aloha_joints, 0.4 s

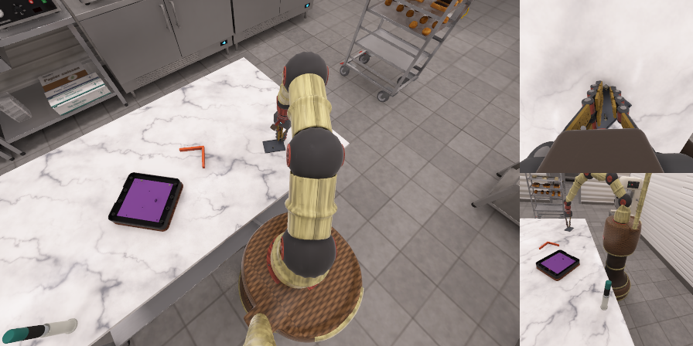R joints 39 44 31 71 -2 32 39, 545 -416 27, 1 -4 -100, -97 -24 0, 14. Torso joints 281. Base. Camera 30 145 995, 38 -30 -88, -62 -78 0
[0.673, 0.772, 0.546, 1.234, -0.037, 0.552, 0.687, 0.11, 0.281, 0.000, 0.000, 0.000]

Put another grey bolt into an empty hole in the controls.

[0.726, 0.902, 0.446, 1.100, 0.137, 0.844, 0.487, 0.11, 0.281, 0.000, 0.000, 0.000]
